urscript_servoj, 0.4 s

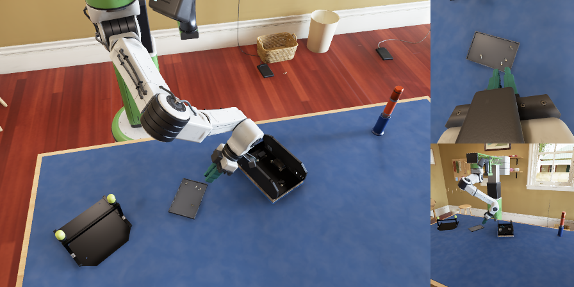R joints -11 88 -130 114 91 -85 -145, 599 218 828, 4 -58 -81, -100 0 -4, 12. Torso joints 463. Base. Camera 1301 102 1819, -65 13 -75, 19 98 0
servoj([-0.1910, 1.5355, -2.2609, 1.9900, 1.5811, -1.4854, -2.5234])
rq_move(222)
set_torso([0.463])
set_base([0.000, 0.000, 0.0000])

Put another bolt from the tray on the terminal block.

servoj([-0.1658, 1.4392, -2.2922, 1.8842, 1.5972, -1.5572, -2.5910])
rq_move(230)
set_torso([0.462])
set_base([0.000, 0.000, -0.0001])
